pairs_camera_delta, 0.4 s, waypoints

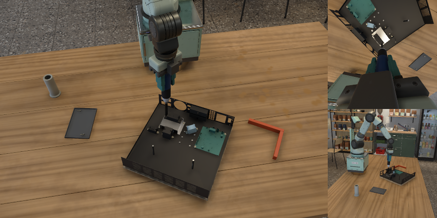R 7 -85 943, 1 63 78, -77 50 -39, 32. Camera 892, -2 -64 -76

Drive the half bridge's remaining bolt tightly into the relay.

position x=-3 y=-2 z=+0 rotation rx=-1.3 ry=-17.9 rz=-21.6 grip=-31
